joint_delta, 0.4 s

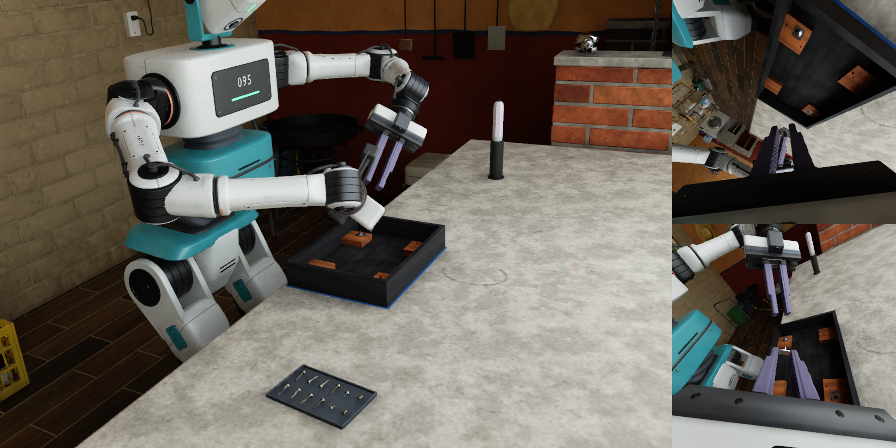R joints 69 41 -74 77 -45 80 -48, 450 -67 163, -36 80 -48, 84 5 -54, 21. L joints 84 54 -89 109 -57 50 -10, 434 49 186, -1 -78 -63, 76 40 -51, 19. Torso joints 319. Base. Camera 1050 -1151 637, -48 80 -38, 87 49 -5

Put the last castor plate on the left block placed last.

R413441561459594498382494 L445525543516553477381500 B500500500
